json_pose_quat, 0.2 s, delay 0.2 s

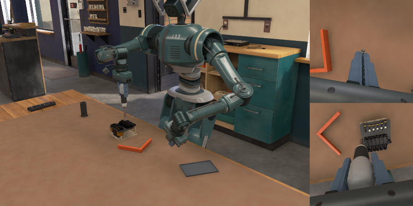R 401 -36 256, -1 0 -100, 2 -100 0, 35. L 345 269 68, -24 -56 -80, -6 83 -56, 2. Base. Camera 1211 1233 722, -59 -74 -33, -77 63 -3
{"right": {"position": [0.401, -0.036, 0.256], "rotation": [0.000, 1.000, 0.011, -0.004], "gripper": 0.035}, "left": {"position": [0.345, 0.269, 0.068], "rotation": [0.126, -0.007, -0.947, 0.294], "gripper": 0.002}, "base": [0.000, 0.000, 0.000]}

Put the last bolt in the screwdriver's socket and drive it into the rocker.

{"right": {"position": [0.395, -0.019, 0.270], "rotation": [-0.001, 1.000, 0.011, -0.004], "gripper": 0.000}, "left": {"position": [0.356, 0.219, 0.079], "rotation": [0.204, 0.109, -0.910, 0.343], "gripper": 0.000}}
